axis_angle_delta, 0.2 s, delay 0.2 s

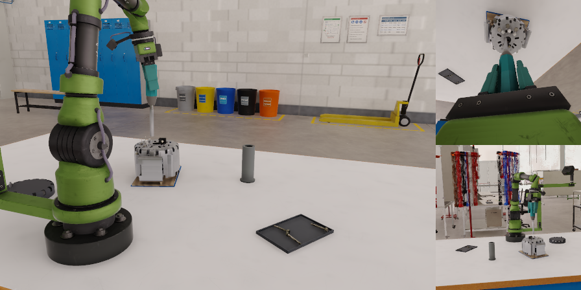R 391 66 293, 13 -12 -98, 77 63 3, 36. Camera -504 -452 383, 91 31 -26, 33 -94 1

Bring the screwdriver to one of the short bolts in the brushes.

position: 7.0 -3.5 -0.1; rotation: -0.19 -0.94 0.28 0.3; gripper: 2.6
